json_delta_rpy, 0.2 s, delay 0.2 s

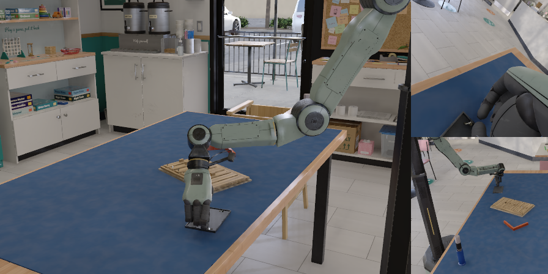R 613 98 16, -5 1 -100, 24 97 0, 0, tips 22 43 129, 24 69 130, 8 52 89, -13 48 80. Base. Camera 757 1294 637, -12 -95 -28, -99 12 -1

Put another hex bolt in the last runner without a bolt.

{"arm": {"position": {"x": -1.6, "y": -6.5, "z": -2.1}}}
